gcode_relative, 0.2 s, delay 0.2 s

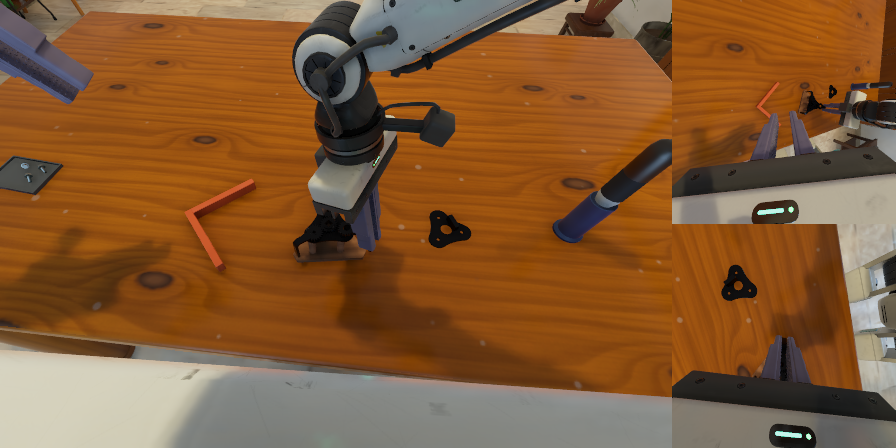R 372 -30 67, -8 -19 -98, -92 40 0, 10. L 432 316 261, 11 -52 -85, 4 -85 53, 22. Base. Head 4 57. Camera 140 5 453, 54 3 -84, 6 -100 0

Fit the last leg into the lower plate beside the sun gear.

T1 G91 G1 X0.4 Y-0.4 Z-2.5 A0.0 B0.0 C0.0 S0.2
